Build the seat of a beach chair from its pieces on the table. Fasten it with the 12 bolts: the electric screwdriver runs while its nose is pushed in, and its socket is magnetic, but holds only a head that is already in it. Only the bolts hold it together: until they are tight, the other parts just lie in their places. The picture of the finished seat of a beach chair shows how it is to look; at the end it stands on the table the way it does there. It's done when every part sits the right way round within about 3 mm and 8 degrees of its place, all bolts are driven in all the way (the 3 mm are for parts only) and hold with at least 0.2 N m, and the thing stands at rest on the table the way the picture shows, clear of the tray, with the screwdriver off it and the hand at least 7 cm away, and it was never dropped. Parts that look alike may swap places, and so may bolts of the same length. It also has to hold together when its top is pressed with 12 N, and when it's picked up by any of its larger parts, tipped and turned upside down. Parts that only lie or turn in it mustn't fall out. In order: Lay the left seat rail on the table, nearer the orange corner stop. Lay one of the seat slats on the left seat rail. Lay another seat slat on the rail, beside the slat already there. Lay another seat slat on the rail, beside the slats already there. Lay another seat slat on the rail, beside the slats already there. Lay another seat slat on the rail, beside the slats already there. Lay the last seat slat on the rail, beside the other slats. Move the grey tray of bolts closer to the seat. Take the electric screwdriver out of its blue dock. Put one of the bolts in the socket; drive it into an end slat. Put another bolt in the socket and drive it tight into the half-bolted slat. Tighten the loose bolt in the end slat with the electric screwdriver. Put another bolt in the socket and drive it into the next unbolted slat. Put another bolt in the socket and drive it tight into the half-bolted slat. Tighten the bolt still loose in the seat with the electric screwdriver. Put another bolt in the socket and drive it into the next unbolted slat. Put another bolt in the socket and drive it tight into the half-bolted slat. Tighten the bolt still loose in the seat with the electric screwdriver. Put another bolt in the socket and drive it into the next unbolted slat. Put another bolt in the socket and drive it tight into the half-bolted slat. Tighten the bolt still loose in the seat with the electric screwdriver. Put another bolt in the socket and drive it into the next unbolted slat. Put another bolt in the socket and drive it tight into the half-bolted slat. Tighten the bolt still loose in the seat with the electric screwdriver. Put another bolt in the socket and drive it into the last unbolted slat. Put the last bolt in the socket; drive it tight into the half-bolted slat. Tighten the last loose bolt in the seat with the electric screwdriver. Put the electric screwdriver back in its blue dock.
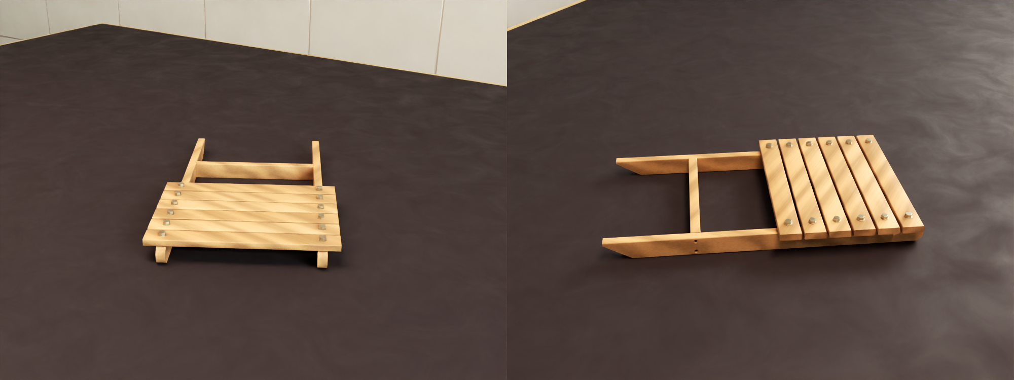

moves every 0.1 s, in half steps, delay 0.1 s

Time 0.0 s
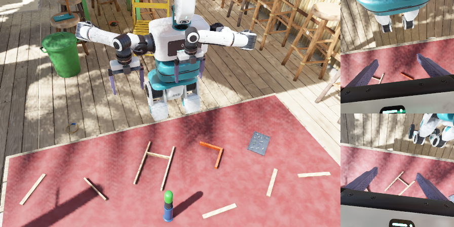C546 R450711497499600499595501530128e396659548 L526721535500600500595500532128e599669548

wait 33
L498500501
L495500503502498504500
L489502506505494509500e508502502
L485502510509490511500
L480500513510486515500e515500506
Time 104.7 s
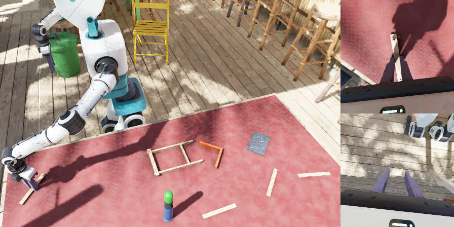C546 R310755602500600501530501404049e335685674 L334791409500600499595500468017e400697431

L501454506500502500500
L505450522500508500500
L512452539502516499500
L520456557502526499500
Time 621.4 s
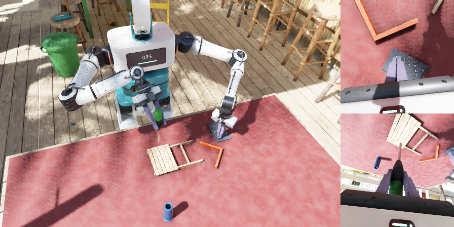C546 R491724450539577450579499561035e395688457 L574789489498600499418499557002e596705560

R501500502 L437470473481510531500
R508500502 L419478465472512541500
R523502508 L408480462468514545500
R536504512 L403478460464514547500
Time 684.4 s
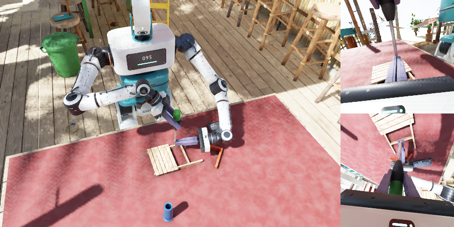C546 R514732461563577489517500599035e398694457 L509769461401514498498499600001e570734533

L500502500500504500500
R501498502 L499500498
L499500498
hold
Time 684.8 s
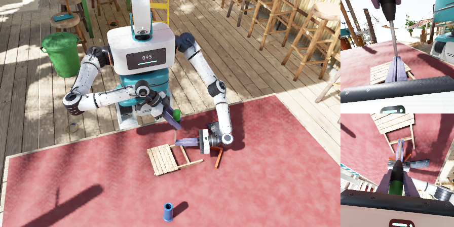C546 R514732461563577491513500599035e398694457 L509769461401514503503499600001e567733529

hold
hold
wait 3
L500502500499500498514
L500502500499500498513
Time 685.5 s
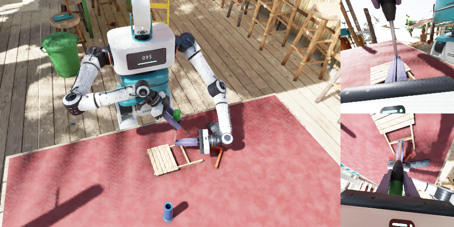C546 R514732461563577491513500599035e398694457 L509769461401514503503499600001e567733529

hold
hold
hold
R491498500
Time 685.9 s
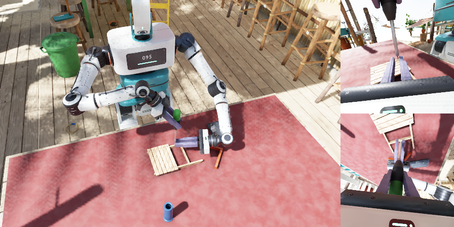C546 R514732461564577492513499599035e397694457 L509769461401515503503500600015e567733529

R482498501
R470502503500506500500
R457508505500514500500
R448518510500518500500 L497500499502498499500
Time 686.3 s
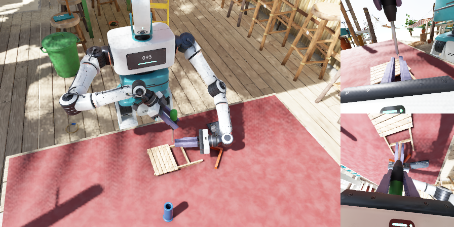C546 R509733462563577490517500599035e394695457 L509769461401515503503500600014e567733529

R444530515500520500500 L496502497502498495497
R449544515501516502500 L491510491503494480500
R457550512501508502500 L485518485504488466497
R469546510500504500500 L481526478507480450500
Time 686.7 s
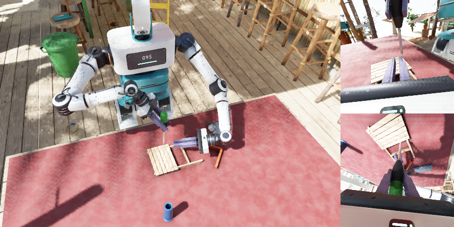C546 R498741464561577482529500596035e384698460 L507770459403525500499497600006e569732531

R480540509 L478532473508472443494
R489526506 L478532473504468445500
R496514502 L479534475501470452500e524458494
R500506500 L479534478500478466500
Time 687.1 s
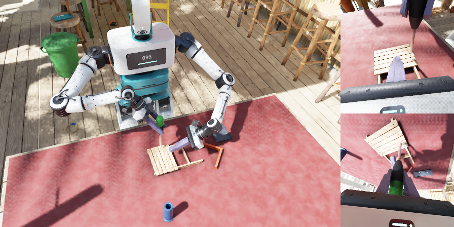C546 R494748465561577481530500595035e379703463 L502777454423561484477497597000e578726535

L480536484499486482500
L484534493501494493500
L489528497501498497500
L496522500
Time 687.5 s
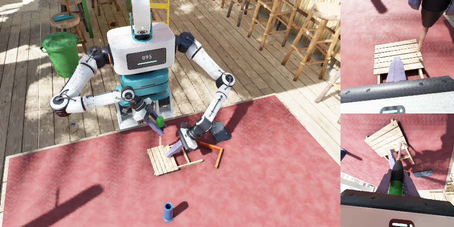C546 R494749465561577481530500595035e379704463 L498785451433571478469500595000e577723532

L500516504
R499498498 L501520506
L504522507
L504522507
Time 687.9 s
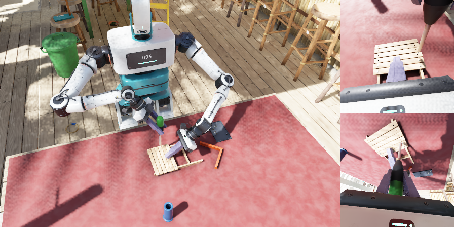C546 R494749466561577481530500595035e379704463 L498785451432570477468501595000e577724532

hold
hold
hold
hold
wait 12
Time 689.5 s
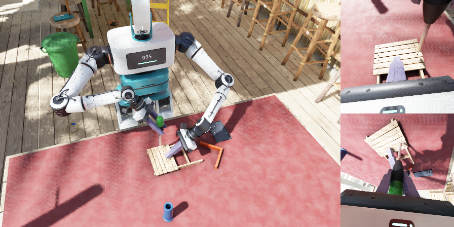C546 R494749465561577481530500595035e379704463 L498785451432569477468501595000e577724532

hold
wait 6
R500502500
R500506500
R500510500
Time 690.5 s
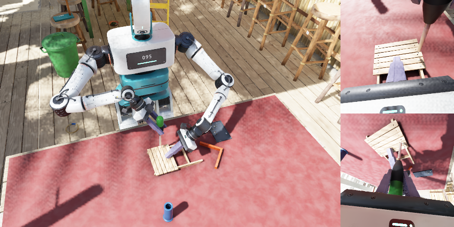C546 R494749465561577481530500595035e379704463 L498785451432569477468501595000e577724532

R499510498
R499508498
R499506498
R501504497
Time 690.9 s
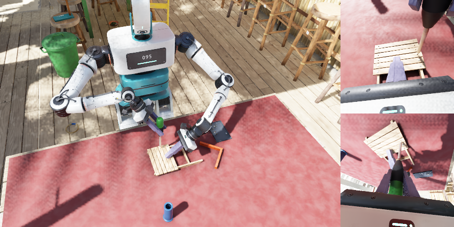C546 R494751466561577481530500595035e378705464 L498785451432569477468501595000e577724532

R501502497
R500502500
R500502500
hold
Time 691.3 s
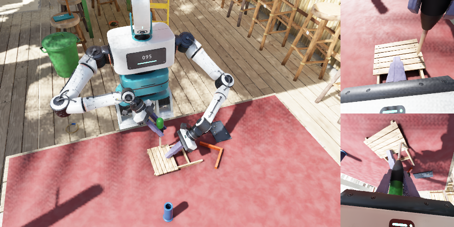C546 R494752465561577481530500595035e378705464 L498785451432569477468501595000e577724532

hold
hold
R499500498
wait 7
R502502499
R502504499
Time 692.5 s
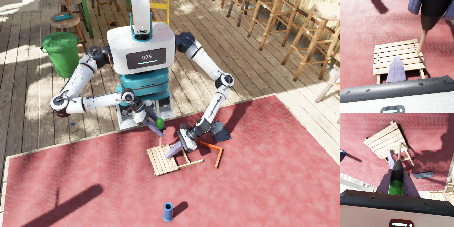C546 R494752465561577481530500595035e378705464 L498785451432569477468501595000e577724532

R501504497
R499504498
R499504498
hold
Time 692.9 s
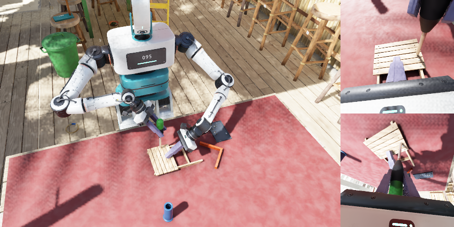C546 R494754465561577481530500595035e378706464 L498785451432569477468501595000e577724532

R500502500
hold
hold
hold
hold
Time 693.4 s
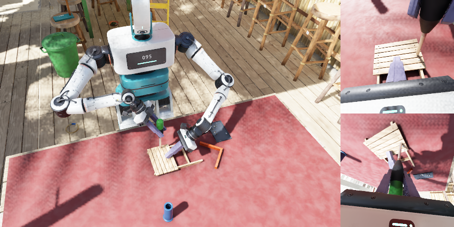C546 R494754465561577480530500595035e378706464 L498785451432569477468501595000e577724532

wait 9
R501502497
R502506499
Re500496500
R500508500
R499508498
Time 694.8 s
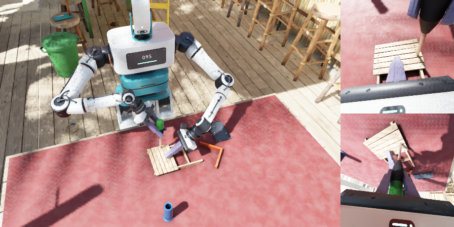C546 R494754465561577480530500595035e378706464 L498785451432569477468501595000e576724532

R501510497
hold
hold
hold
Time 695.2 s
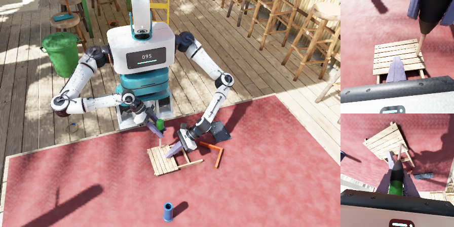C546 R494755465561577481530500595035e378706464 L498785451432569477468501595000e576724532

R501510497
hold
hold
R499510498
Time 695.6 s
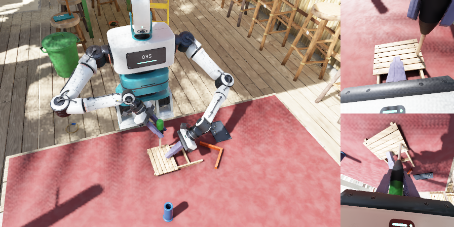C546 R494755465561577481530500595035e378706464 L498785451432569477468501595000e576724532

hold
hold
hold
hold
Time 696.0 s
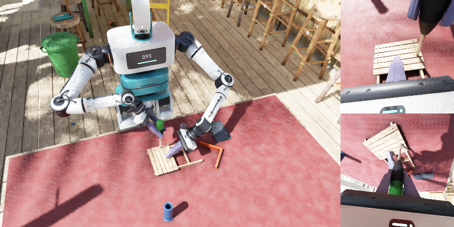C546 R494755465561576481530500595035e378706464 L498785451432569477468501595000e576724532

hold
hold
hold
hold
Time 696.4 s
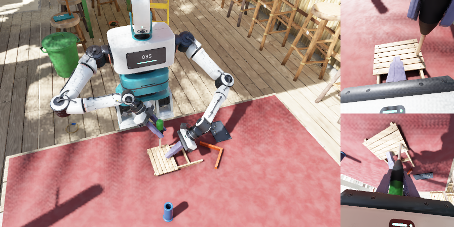C546 R494755465561576481530500595035e378706464 L498785451432569477468501595000e576724532

R501506497
R501502497
R502500499
R502500499
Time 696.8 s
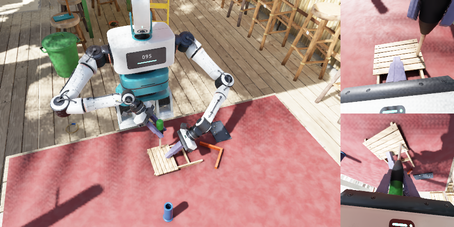C546 R494755465561577481530500595035e378706464 L498785451432569477468501595000e576724532

hold
hold
hold
hold
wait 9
